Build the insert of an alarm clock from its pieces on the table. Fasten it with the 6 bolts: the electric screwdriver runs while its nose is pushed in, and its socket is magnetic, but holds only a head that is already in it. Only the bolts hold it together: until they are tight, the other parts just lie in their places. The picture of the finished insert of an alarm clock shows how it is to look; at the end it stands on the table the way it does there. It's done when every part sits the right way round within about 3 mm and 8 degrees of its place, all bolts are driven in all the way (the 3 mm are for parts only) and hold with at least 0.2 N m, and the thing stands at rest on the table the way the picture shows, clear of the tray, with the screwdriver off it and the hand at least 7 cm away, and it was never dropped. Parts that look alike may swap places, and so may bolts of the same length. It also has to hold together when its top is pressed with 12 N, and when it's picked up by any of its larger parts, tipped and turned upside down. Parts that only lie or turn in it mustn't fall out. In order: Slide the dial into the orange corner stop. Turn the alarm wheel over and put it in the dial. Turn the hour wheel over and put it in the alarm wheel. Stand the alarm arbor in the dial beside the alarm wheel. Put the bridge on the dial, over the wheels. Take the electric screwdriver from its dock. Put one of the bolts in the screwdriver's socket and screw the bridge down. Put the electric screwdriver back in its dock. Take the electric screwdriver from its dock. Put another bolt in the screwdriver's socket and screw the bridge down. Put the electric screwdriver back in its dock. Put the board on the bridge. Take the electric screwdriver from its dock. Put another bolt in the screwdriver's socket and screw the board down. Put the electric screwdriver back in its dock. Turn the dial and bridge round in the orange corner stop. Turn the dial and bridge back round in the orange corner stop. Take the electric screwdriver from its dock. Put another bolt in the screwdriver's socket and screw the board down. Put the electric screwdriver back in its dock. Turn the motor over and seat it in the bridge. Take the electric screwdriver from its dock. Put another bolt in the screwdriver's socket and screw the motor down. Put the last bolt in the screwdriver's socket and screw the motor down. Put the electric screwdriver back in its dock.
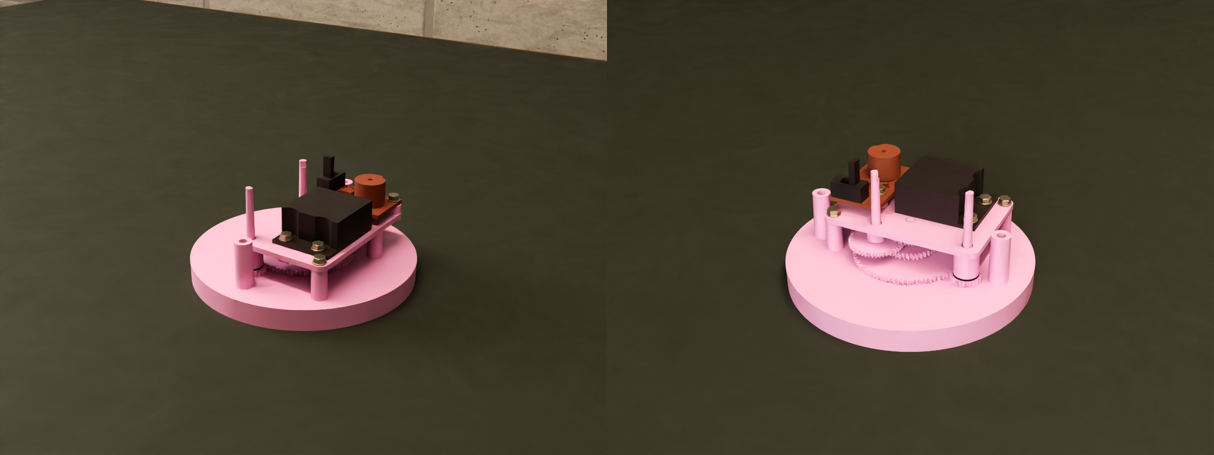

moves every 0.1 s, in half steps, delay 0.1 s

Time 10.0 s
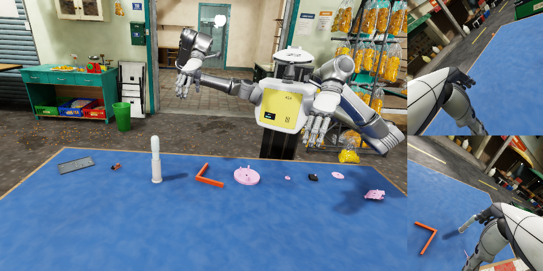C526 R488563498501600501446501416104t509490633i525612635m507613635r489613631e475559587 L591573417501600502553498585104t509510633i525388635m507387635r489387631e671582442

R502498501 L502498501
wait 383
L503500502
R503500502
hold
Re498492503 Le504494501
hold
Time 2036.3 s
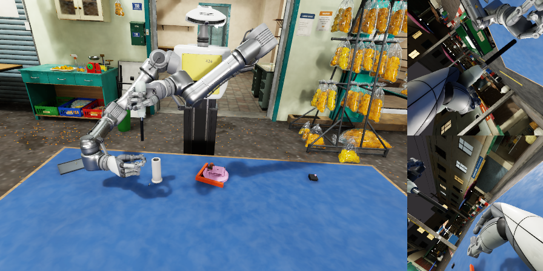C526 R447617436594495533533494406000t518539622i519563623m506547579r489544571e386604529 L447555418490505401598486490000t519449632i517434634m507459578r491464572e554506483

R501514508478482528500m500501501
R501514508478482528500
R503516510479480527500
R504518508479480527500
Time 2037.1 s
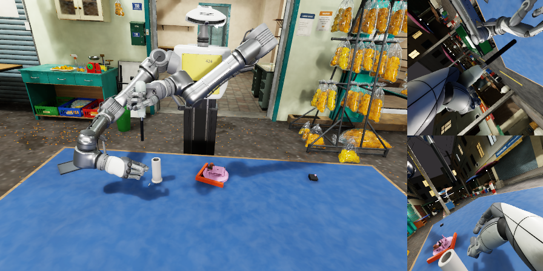C526 R447627439575543550561485422001t518539622i519564624m507547580r489544571e387595518 L447555418490505401598486490000t519449632i517434634m507459578r491464572e554506483

R505516511476482527500
R504516508476480527500
R505518511479482527500
R505518511479482527500
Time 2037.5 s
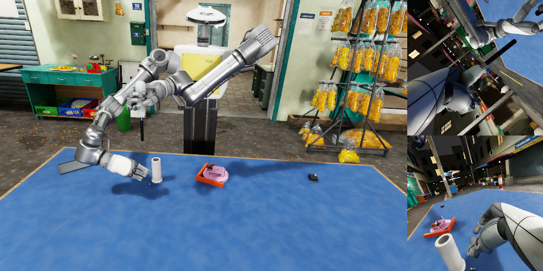C526 R446632440557565551574486434000t518539622i519563624m507547580r489544571e387592516 L447555418490505401598486490000t519449632i517434634m507459578r491464572e554506483

R504518512479482527500
R504518512479482527500
R505520513479482527500
R507520515479482527500
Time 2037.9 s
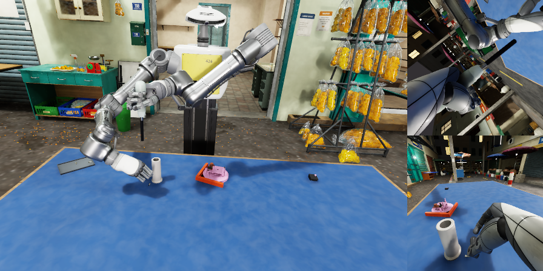C526 R446638442536582545584493446000t518539622i519563624m507547580r489544571e385591516 L447555418490505401598486490000t519449632i517434634m507459578r491464572e554506483

R505518513478482524500
R505516511480482522500
R503512510485486519500
R503506510491492513500
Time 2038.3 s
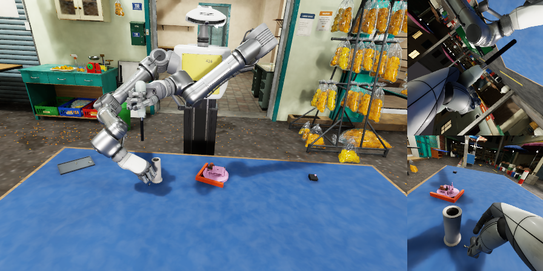C526 R446642444514593535591501459000t518539622i519563624m507547580r489544571e384590517 L447555418490505401598486490000t519449632i517434634m507459578r491464572e554506483

R501502508495496507500
hold
hold
hold
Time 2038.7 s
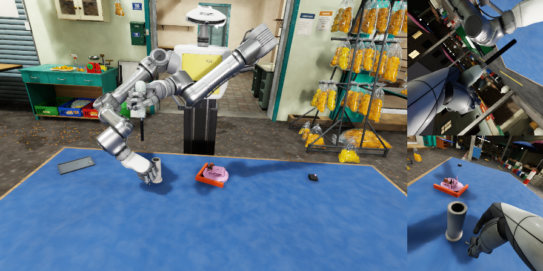C526 R446644445507595531593505463000t518539622i519563624m507547580r489544571e384590517 L447555418490505401598486490000t519449632i517434634m507459578r491464572e554506483

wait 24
R502502504
R501508506
R500518507e503502500
R501524508
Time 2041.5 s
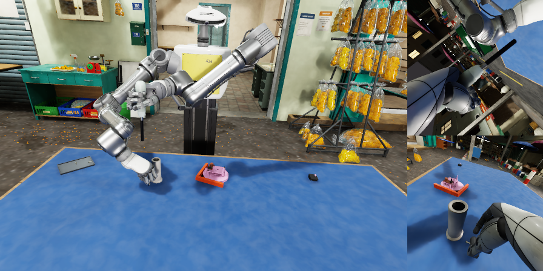C526 R446645445507595531593505462000t518539622i519563624m507547580r489544571e384590517 L447555418490505401598486490000t519449632i517434634m507459578r491464572e554506483

R503526510499500502500
R506526509
R504520508
R501514506
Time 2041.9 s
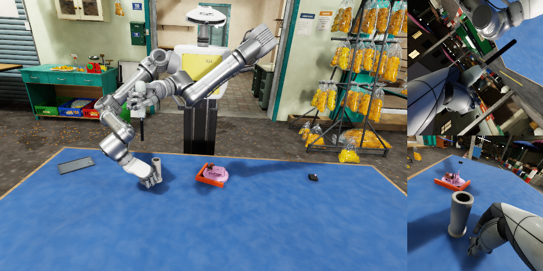C526 R446651447507595531593505462000t518539622i519563624m507547580r489544571e384592518 L447555418490505401598486490000t519449632i517434634m507459578r491464572e554506483

R500508503
hold
R503498502
hold
hold
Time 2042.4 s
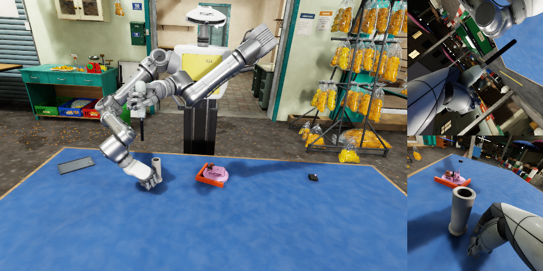C526 R446653447507595531592505462000t518539622i519563624m507547580r489544571e385593519 L447555418490505401598486490000t519449632i517434634m507459578r491464572e554506483

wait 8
R502498501498494499500
R502498501500488497500
R502500501501490498500
R503504500500496500500
